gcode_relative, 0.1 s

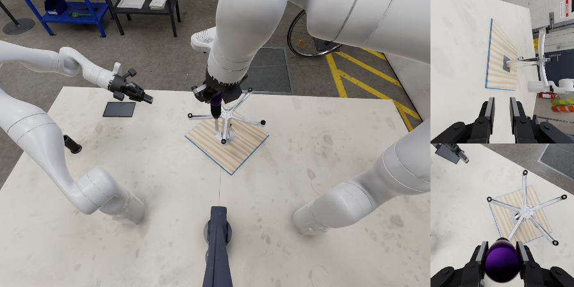R 282 24 1184, 37 17 -91, 50 -87 4, 36. L 497 330 922, -14 -88 -45, -27 -40 88, 20. Camera -93 4 1570, 51 3 -86, 6 -100 0

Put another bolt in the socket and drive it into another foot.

T1 G91 G1 X-1.4 Y-6.0 Z-5.7 A0.6 B0.3 C-0.5 S26.8
T2 G91 G1 X4.8 Y10.1 Z-4.6 A3.1 B4.5 C3.4 S15.9
